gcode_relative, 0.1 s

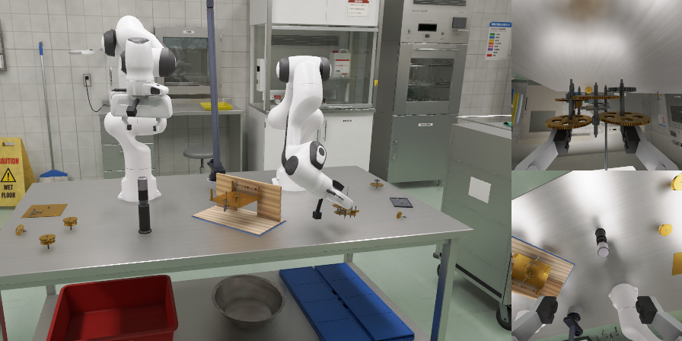R 499 -341 391, -1 -1 -100, -34 -94 1, 80. L 563 377 92, -14 79 -60, -99 -17 0, 52. Camera 2079 -364 663, -93 25 -26, 25 97 2

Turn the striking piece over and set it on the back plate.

T1 G91 G1 X0.2 Y2.4 Z-1.0 A0.6 B0.1 C0.3 S53.0
T2 G91 G1 X0.0 Y0.1 Z2.4 A0.0 B0.0 C0.0 S42.1
